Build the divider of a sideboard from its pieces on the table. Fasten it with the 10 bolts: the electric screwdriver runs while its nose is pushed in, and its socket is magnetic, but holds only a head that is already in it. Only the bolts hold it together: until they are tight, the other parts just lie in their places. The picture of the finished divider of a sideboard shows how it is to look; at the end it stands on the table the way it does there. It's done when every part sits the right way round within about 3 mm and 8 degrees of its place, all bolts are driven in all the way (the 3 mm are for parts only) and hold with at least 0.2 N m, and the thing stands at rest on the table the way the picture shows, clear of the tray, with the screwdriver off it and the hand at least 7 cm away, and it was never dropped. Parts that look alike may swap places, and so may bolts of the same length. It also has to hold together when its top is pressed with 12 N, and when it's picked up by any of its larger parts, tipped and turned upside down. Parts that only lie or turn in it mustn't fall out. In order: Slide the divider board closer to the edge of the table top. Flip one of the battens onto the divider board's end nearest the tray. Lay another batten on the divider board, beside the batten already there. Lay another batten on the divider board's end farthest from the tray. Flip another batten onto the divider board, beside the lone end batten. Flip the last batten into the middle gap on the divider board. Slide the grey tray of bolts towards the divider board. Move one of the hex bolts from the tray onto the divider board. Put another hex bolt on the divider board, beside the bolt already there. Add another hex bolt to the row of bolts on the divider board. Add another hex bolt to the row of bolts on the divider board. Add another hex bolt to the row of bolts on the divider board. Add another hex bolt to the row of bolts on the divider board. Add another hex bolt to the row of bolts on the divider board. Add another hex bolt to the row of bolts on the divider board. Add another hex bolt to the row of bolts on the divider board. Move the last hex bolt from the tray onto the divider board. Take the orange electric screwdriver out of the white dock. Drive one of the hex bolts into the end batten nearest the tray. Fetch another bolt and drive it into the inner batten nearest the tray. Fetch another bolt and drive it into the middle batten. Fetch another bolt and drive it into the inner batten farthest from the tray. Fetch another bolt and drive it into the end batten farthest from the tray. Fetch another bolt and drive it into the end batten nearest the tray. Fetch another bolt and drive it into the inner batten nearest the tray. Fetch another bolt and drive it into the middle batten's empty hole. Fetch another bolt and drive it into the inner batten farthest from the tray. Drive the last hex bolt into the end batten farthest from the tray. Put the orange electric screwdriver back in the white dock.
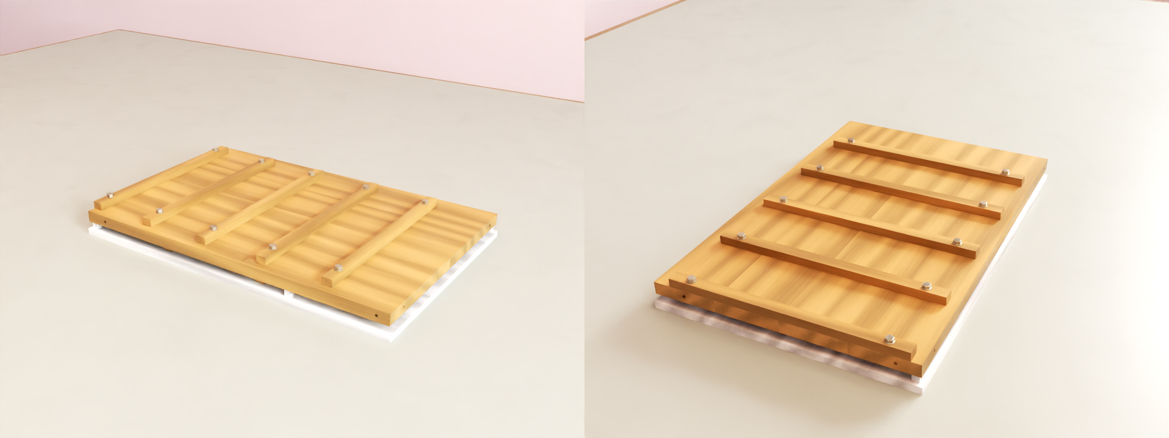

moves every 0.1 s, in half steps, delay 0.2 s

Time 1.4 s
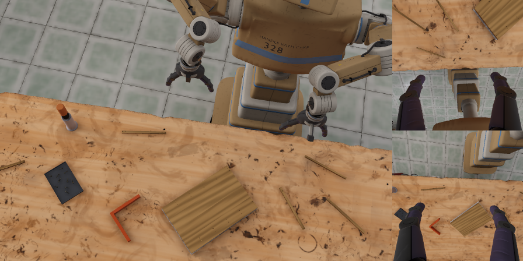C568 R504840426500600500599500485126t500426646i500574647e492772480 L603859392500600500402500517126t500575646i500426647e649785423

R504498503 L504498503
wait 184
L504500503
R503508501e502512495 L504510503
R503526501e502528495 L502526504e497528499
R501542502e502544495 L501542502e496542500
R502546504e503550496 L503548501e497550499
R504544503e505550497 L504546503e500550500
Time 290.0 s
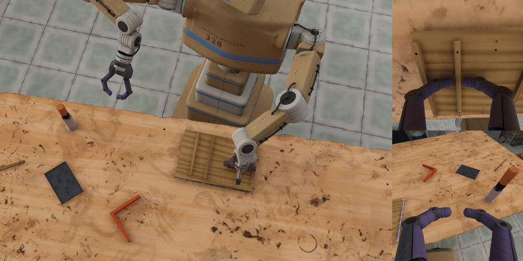C568 R432885437468567433413509549020t500481630i500518631e417823518 L554931380502599510402500520016t500517630i500484630e591838408

R462530535495536491500 L503492501
R463528534495536489500 L504492503
R465528533495536489500e503502483 L502492504
R463528532495538491500 L502492504
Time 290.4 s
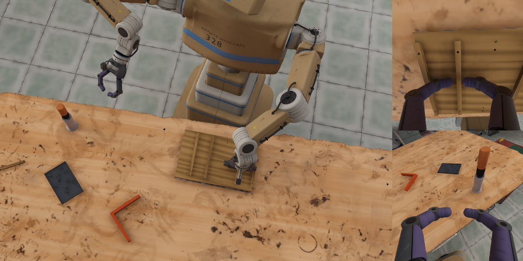C568 R423893444457567440431518570020t500481630i500518631e417823517 L554929379502599510402500520016t500517630i500484630e591838408

R460528531495538491500 L504494504
R460532531495536491500 L504494504
R461532533495536489500 L502490504
R463530537495536489500 L501488502
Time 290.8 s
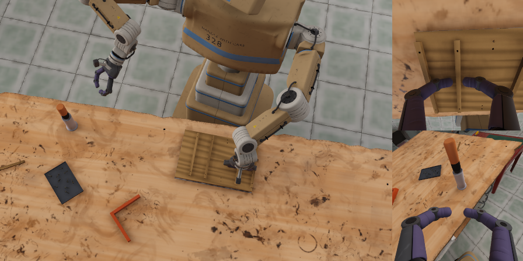C568 R414900451447569451454525585020t500481630i500518631e417824515 L554928380502599510402500520016t500517630i500484630e592837408

R465528538495534489500 L503488501
R462528535495536489500 L503486501
R458526532495536491500 L503486501
R459526530495534491500 L504486503
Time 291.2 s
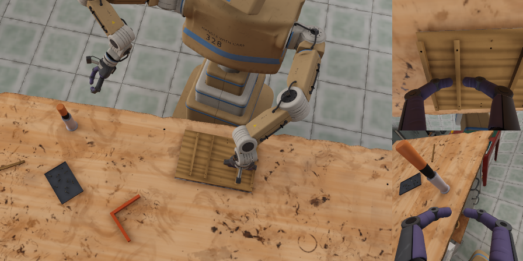C568 R404907459441572463481532593020t500481630i500518631e415829517 L554927380502599510402500520016t500517630i500484630e592836408

R463530528495536489500 L504486503
R463530530495536489500 L504484503
R463528530495534491500 L502486504
R467526528495530491500 L503488505
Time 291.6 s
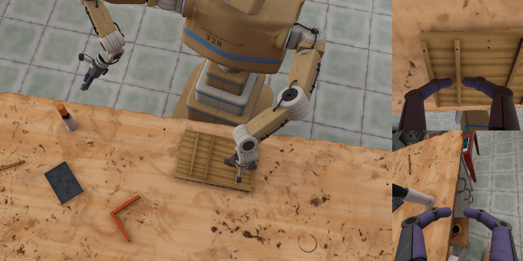C568 R395914466439576477509536593020t500481630i500518631e414834520 L554924380502599510402500520016t500517630i500484630e592834408

R471522526495526491500 L504490504
R480512519497520495500 L504492503
R490504512498512496500 L504494503
R498500505
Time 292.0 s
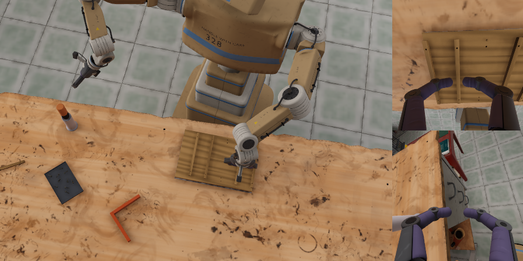C568 R387921472441580488533537587020t500481630i500518631e413837523 L554922380502599510402500520016t500517630i500484630e592832409

R502498504500502500500
hold
hold
hold
